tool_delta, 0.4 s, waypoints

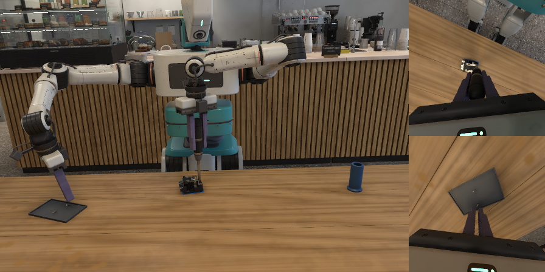R -454 514 949, 16 98 11, -58 0 82, 9. L -36 393 1051, 0 100 0, 86 0 51, 31. Base. Camera 552, -1 33 95, 100 4 0

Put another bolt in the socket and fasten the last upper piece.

R513500511501466501501 L500499493500500497490 B500500500
